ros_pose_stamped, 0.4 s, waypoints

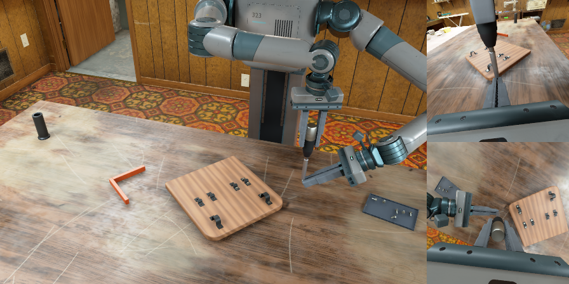R 546 214 230, 0 -1 -100, 33 -95 0, 31. L 541 226 78, 22 -83 -51, -97 -26 1, 3. Base. Camera 1486 259 857, -77 -28 -57, -33 94 -1
right_pose: {position: {x: 0.5455, y: 0.2140, z: 0.2300}, orientation: {x: 0.986, y: 0.165, z: -0.002, w: 0.003}}
right_gripper: {position: 0.0314}
left_pose: {position: {x: 0.5415, y: 0.2259, z: 0.0776}, orientation: {x: 0.689, y: -0.529, z: 0.391, w: 0.305}}
left_gripper: {position: 0.0027}
base: {forward: 0.0000, left: 0.0000, turn_left: 0.000}

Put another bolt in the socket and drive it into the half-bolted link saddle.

right_pose: {position: {x: 0.5453, y: 0.2132, z: 0.2339}, orientation: {x: 0.986, y: 0.165, z: -0.003, w: 0.003}}
right_gripper: {position: 0.0220}
left_pose: {position: {x: 0.5418, y: 0.2256, z: 0.0774}, orientation: {x: 0.690, y: -0.528, z: 0.390, w: 0.305}}
left_gripper: {position: 0.0087}
